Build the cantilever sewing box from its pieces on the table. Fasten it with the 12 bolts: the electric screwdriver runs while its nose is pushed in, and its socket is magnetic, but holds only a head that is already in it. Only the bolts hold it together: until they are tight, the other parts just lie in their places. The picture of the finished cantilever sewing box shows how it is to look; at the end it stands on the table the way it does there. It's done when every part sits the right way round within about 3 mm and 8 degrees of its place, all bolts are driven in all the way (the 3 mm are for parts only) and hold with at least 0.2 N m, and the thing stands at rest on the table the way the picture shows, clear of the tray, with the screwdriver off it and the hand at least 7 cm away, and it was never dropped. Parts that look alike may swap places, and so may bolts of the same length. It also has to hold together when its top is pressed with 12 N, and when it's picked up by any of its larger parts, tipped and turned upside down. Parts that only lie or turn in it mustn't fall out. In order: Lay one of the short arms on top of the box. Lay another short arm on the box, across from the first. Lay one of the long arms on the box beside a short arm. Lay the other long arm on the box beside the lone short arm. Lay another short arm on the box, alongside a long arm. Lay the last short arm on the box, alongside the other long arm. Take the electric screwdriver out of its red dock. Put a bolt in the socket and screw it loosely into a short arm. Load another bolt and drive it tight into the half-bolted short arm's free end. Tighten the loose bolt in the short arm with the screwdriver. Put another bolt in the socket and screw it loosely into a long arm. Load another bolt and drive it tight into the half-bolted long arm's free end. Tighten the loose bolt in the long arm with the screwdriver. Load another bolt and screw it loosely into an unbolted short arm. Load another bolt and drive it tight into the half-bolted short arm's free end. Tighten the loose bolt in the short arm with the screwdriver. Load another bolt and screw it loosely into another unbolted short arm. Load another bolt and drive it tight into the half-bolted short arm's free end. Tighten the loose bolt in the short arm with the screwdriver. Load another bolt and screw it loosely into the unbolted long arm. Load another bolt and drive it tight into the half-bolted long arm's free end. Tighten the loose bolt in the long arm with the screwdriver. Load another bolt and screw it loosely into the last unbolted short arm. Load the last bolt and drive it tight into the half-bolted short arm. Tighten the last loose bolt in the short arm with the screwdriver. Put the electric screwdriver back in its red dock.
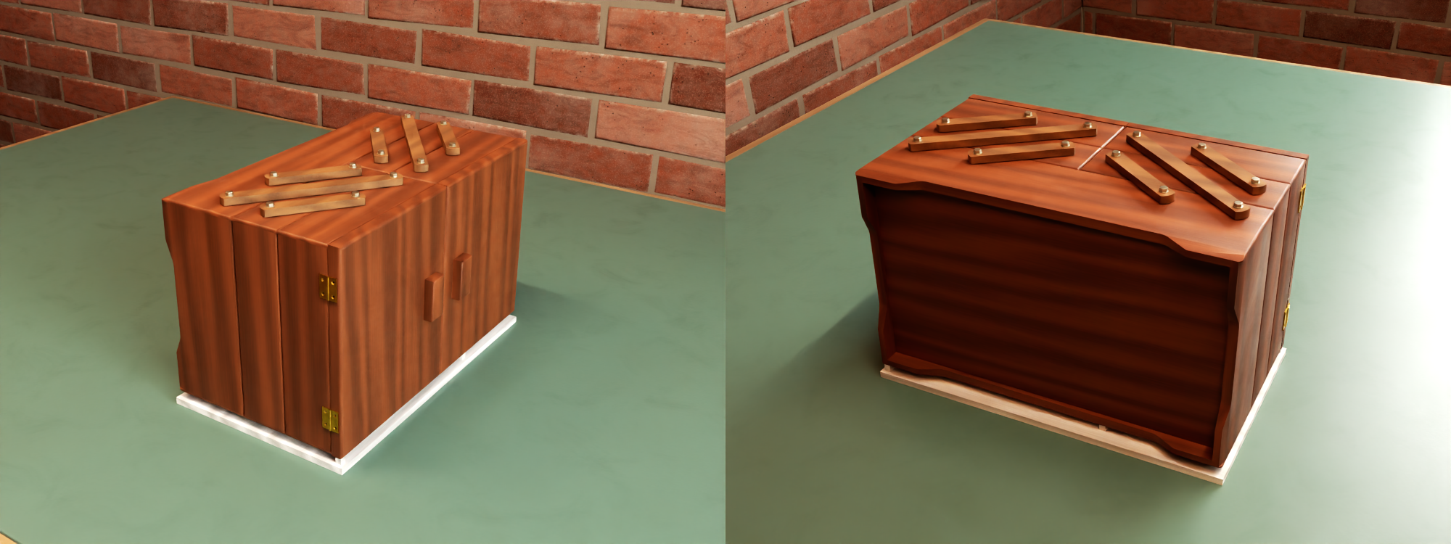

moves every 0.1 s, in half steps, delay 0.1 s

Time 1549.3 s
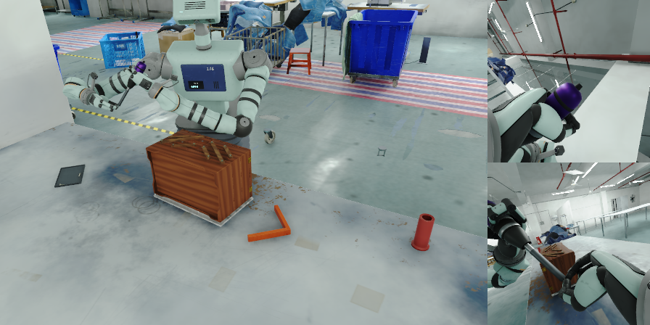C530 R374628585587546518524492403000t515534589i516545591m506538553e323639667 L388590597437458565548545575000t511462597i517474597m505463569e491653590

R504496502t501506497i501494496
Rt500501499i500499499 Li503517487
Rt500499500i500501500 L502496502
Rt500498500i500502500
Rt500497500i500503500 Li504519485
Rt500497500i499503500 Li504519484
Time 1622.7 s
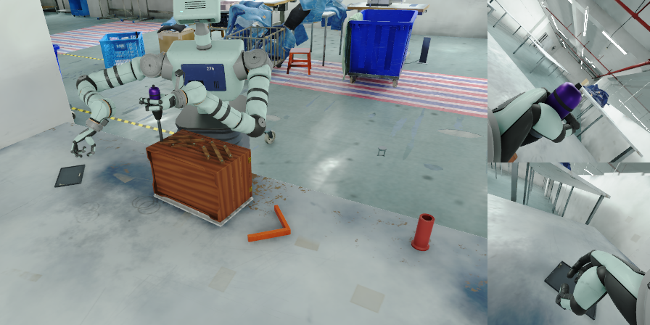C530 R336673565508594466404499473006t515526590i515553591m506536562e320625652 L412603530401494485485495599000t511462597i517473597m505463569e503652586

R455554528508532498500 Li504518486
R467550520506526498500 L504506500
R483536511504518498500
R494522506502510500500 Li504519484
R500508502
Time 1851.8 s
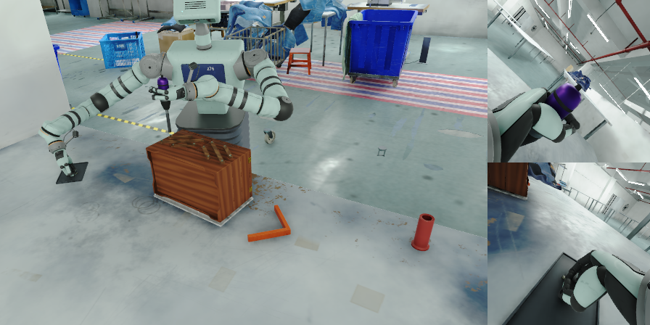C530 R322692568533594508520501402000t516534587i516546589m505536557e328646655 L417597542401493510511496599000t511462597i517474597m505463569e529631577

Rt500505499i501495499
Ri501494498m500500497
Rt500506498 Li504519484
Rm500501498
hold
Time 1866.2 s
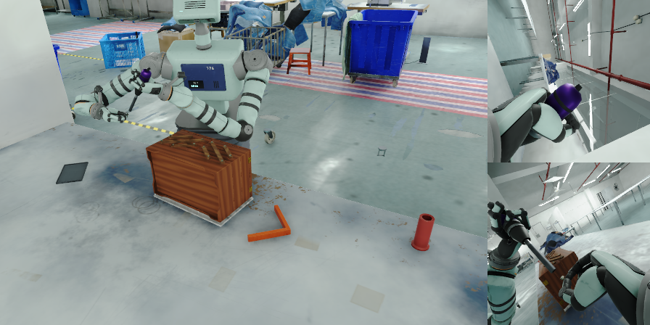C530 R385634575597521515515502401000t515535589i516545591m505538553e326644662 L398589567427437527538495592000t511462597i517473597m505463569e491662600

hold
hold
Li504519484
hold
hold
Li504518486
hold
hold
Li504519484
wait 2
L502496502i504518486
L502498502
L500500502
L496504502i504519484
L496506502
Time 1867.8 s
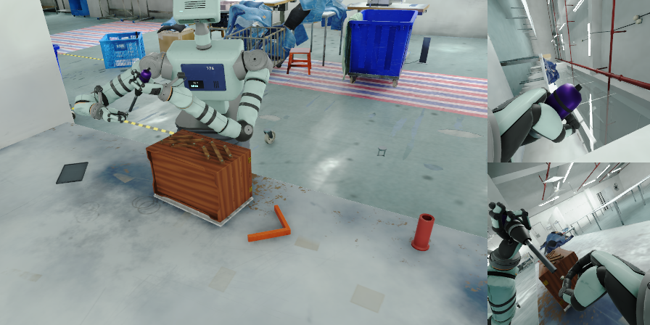C530 R385634575597521515515502401000t515535589i516545591m505538553e326644662 L398589567427437527538495592000t511462596i517473598m505463569e491663600

L496504500
L498500500i504518486
L500498502
hold
Li504519484
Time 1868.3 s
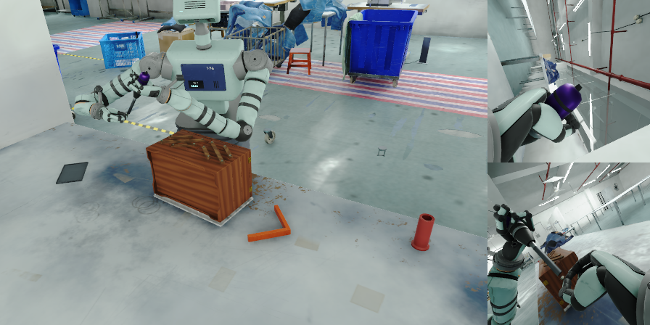C530 R385634575597521515515502401000t515535589i516545591m505538553e326644662 L397591567427437527538495592000t511462596i517473598m505463569e490663601

hold
hold
Li504518486
hold
hold
Li504519484
hold
hold
Li504518486
hold
hold
Li504519484
hold
hold
Li504518486
hold
hold
Li504519484
hold
hold
Li504518486
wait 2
Li504519484
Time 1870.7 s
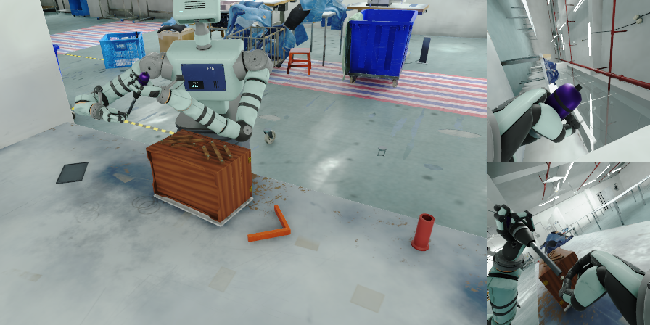C530 R385634575597521515515502401000t515535589i516545591m505538553e326644662 L397591567427437527538495592000t511462597i517474597m505463569e490663601

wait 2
L502496504i504518486
L498496506
L494496508
L496498506i504519484
L500500504
L500500502
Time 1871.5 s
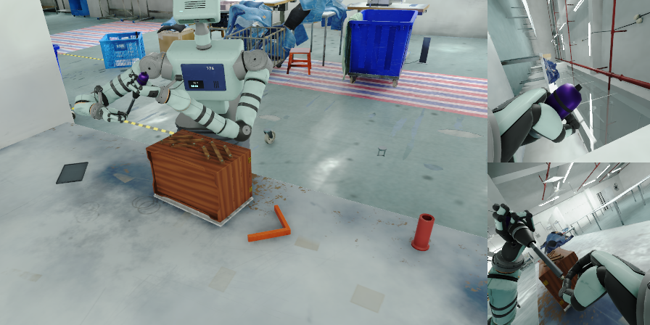C530 R385634575597521515515502401000t515535589i516545591m505538553e326644662 L395592568427437527538495592000t511462597i517473598m505463569e489663602

L500500502i504518486
hold
L500496506
L500494508i504519484
L499492510
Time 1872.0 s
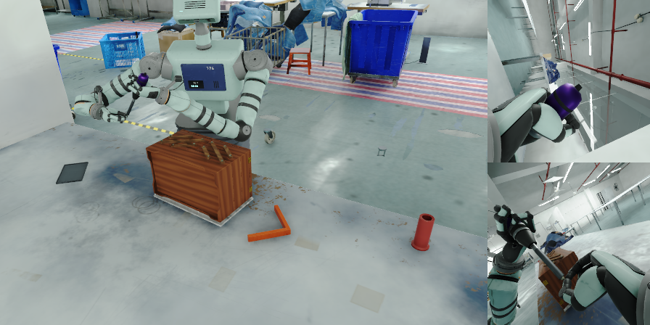C530 R385634575597521515515502401000t515535589i516545590m505538553e326644662 L395592568427438527538494592000t511462596i517473598m505463569e489663602

R504494502 L499490510e494498498
L498492508i504518486
L500494506
hold
Li504519484
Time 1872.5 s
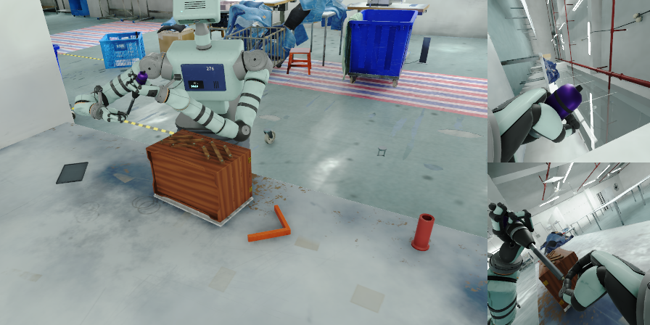C530 R385634575597520515515502401000t515534589i516545590m505538553e326644662 L394591569426438527538495592000t511462596i517473598m505463569e489663601

hold
hold
Li504518486
hold
hold
Li504519484
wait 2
Li504518486
L493494514494496494500e498494494
L484490529483492487500
L478490537479490483500i504519484
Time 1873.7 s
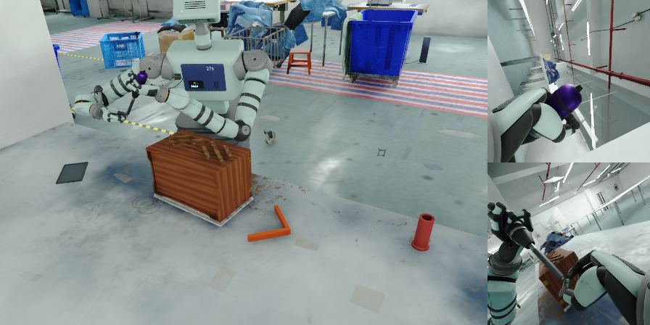C530 R385634575597521515515502401000t515534589i516545590m505538553e326644662 L393591571423442528536498593000t511462597i517473598m505463569e489662600

L478492535477490483500
L485494523483494489500
Li504518486
L502496504
hold
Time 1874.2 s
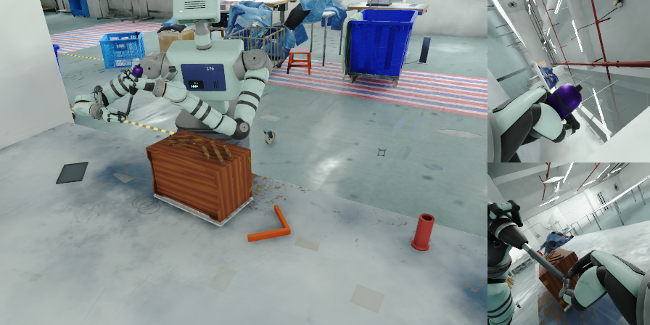C530 R385634575597520515515502401000t515534589i516545590m505538553e326644661 L389590577416455531531508595000t511462597i517473598m505463569e488659597

Rt503510495 Li504519484
L503498510494518500500
L505500518484540501500
L511500517478552501500i504518486
L515500515476556501500
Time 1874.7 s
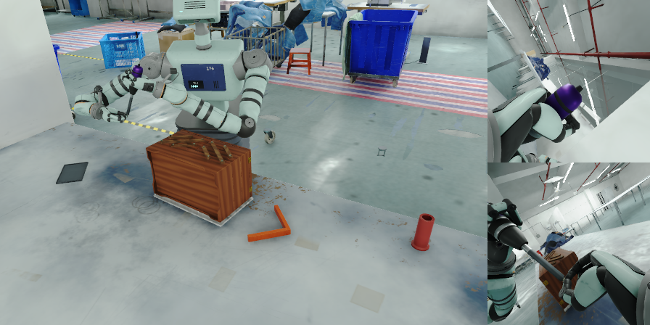C530 R385634575597520514514502401000t515534589i516545591m505538553e326644661 L389591581426460555552517583000t511462597i517474597m505463569e498648584

Rt503510494 L517502513476558501500e531390436
L517502513478558501500i504519484
L513500511484542499500
hold
Li504518486
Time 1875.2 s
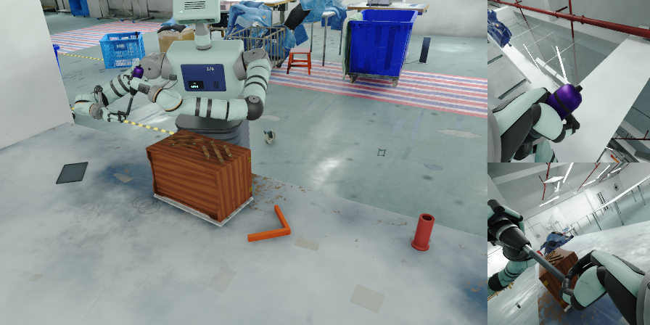C530 R385634575597520515515502401000t516534589i516545590m505538553e326644662 L393593584454471584579528554000t511462597i517474597m505463569e501627574

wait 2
L502496504i504519484
hold
L506498506494514500500
L513500509484536501500i504518486
L517504509478552499500
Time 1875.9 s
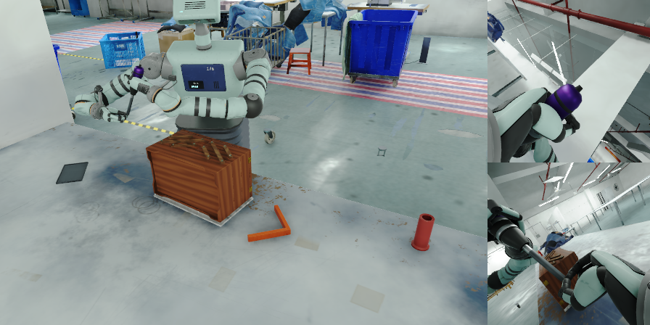C530 R386634575597521515514502401000t516534589i516545590m505538553e326644662 L394593585465475590585532542000t511462597i517474597m505463569e499623573

L516504507476556499500
L518504505474556499500i504519484
L518504505474558499500
L516502505480546499500
Li504518486
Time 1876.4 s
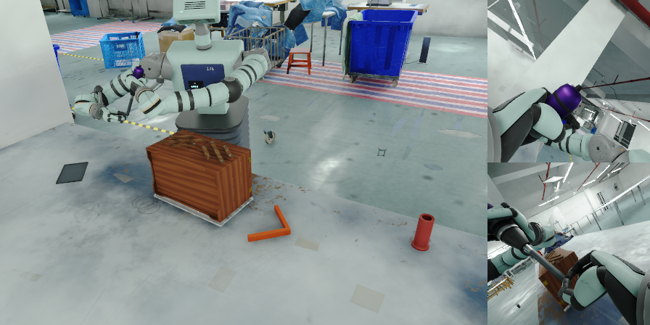C530 R385634575597521515515502401000t516534590i516545590m505538553e326644662 L399596586512497599593534490000t511462597i517474597m505463569e478608577

L506496506
hold
Li504519484
hold
hold
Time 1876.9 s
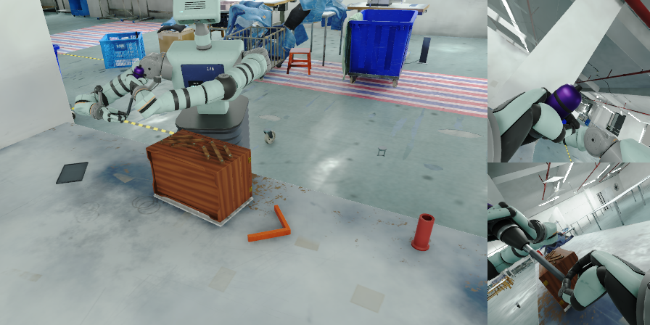C530 R386634575597521515515502401000t516534590i516545590m505538553e326644662 L400596586514497599593534487000t511462597i517474597m505463569e477608578

Li504518486
hold
Rt501505497i501496498
Rt500501500i500499500 Li504519484
Rt500499500i500501500
Rt500498500i499502500
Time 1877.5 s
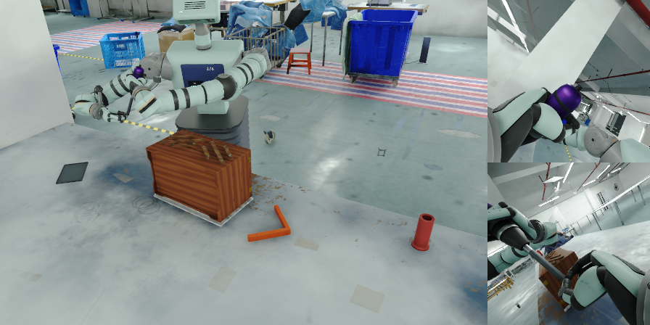C530 R385634575597521515515502401000t516534590i516545591m505538553e326644662 L400596586514498599593534487000t511462597i517473598m505463569e477608578

Rt500497500i499503500 Li504518486
Rt501496500i500504500
Rt501495500i500504500
L504496504498502502500i504519484
Rt500497500m500500502
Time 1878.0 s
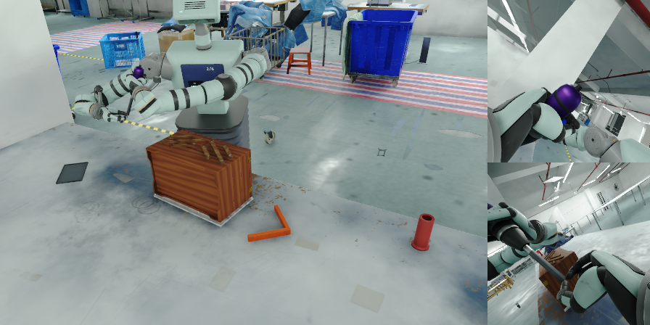C530 R386634575597521515515502401003t516529590i516550591m505538553e326644661 L400596586515498599593535487000t511462597i517473598m505463569e476608578

Rm500499505 L504494506
Rt499499501i499501501m500499506 Li504518486
Rm500499506
Rm500500505
Rt499500500i500501500m500500502 Li504519484
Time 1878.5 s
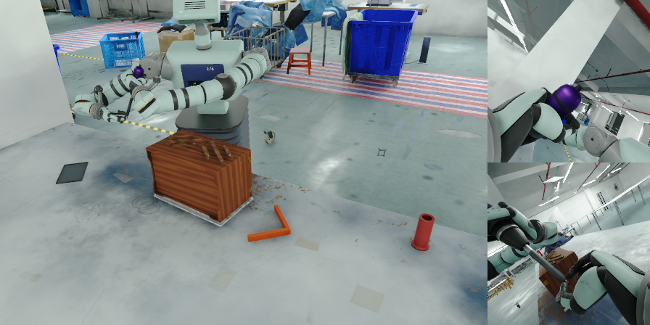C530 R386634575597521515515502401004t515527590i515551592m506536560e326644661 L400596586515498599593535486000t511462596i517473598m505463569e476608578

Rm500500502
hold
Li504518486
hold
hold
Li504519484
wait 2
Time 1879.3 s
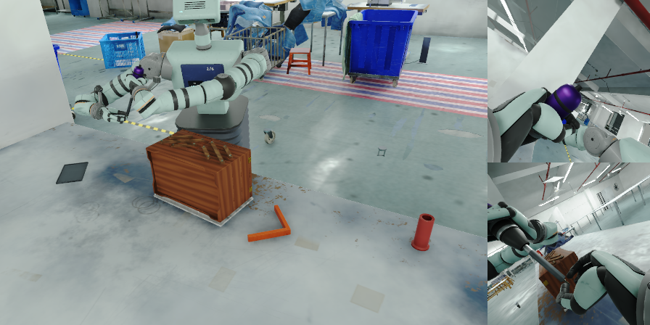C530 R386634575597521515515502401005t515527590i515552591m506536562e326644661 L400596586515498599593535486000t511462597i517473598m505463569e476608578

Li504518486
hold
hold
Li504519484
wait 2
Li504518486
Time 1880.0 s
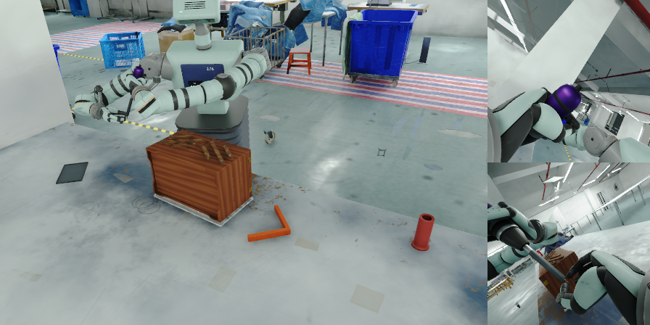C530 R386634575597521515515502401005t515527590i515552591m506536562e326644661 L400596586515498599593535486000t511462597i517473598m505463569e476608578

hold
hold
Li504519484
hold
hold
Li504518486
hold
hold
Li504519484
hold
hold
Li504518486
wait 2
